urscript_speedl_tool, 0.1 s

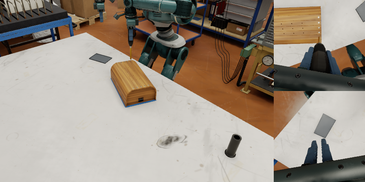R -237 539 1535, 0 100 0, 20 0 -98, 12. L -29 550 1272, 0 100 0, -10 0 100, 31. Base. Camera 1586, 1 60 80, 100 -1 0

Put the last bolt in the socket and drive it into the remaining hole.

speedl(in_tool([0.000, 0.000, 0.000, 0.00, 0.00, 0.00]), a=5) # right
rq_move(228) # right
speedl(in_tool([0.001, 0.002, 0.012, 0.00, 0.00, 0.00]), a=5) # left
rq_move(255) # left
set_base([0.000, 0.000, 0.00])
